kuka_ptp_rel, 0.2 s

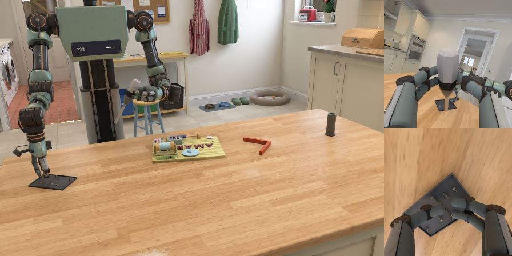R joints 28 5 64 4 -92 157, 567 -279 29, 0 -1 -100, -94 -35 0, 10, tips 0 -14 130, 12 13 131, -12 13 131. L joints -7 11 104 113 -56 15, 498 95 297, 49 -84 24, -86 -43 26, 27, tips 0 22 144, 12 -23 146, -12 -23 146. Torso joints 762. Base. Camera 1845 -94 617, -89 29 -34, 32 95 -4

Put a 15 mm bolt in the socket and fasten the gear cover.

R: PTP_REL {A1 0.92, A2 0.30, A3 -3.30, A4 0.73, A5 2.31, A6 -2.54}
R: GRIP(3.1)
R: SET_thumb({thumb_x 0.0, thumb_y 4.4, thumb_z -3.1})
R: SET_index({index_x 0.0, index_y -4.4, index_z -2.1})
R: SET_middle({middle_x 0.0, middle_y -3.9, middle_z -2.1})
L: GRIP(12.5)
